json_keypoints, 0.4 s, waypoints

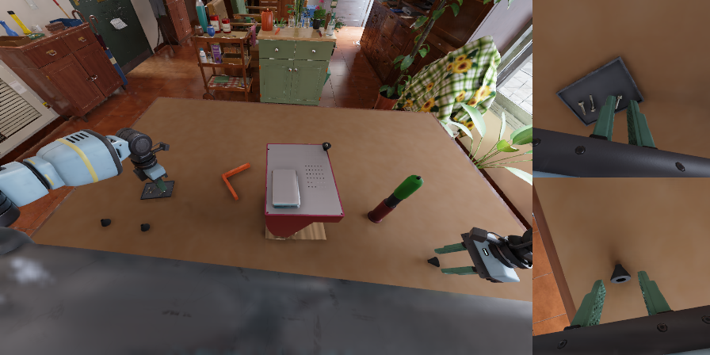R 337 -507 33, 4 34 -94, 99 -11 0, 46. L 500 452 41, -9 5 -99, -50 -87 0, 18. Base. Camera 158 8 604, 60 6 -79, 11 -99 0
{"right": {"points": [332.9, -548.2, 145.2, 304.6, -503.2, 32.6, 370.2, -510.4, 32.6]}, "left": {"points": [510.2, 446.3, 160.5, 490.3, 435.7, 41.2, 509.0, 468.2, 41.1]}, "base": [0.0, 0.0, 0.000]}

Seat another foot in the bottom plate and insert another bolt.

{"right": {"points": [334.0, -546.2, 141.5, 305.3, -501.6, 28.9, 370.9, -508.2, 28.8]}, "left": {"points": [512.2, 446.3, 155.5, 491.3, 434.6, 36.2, 511.9, 469.6, 36.1]}, "base": [0.0, -0.1, 0.000]}
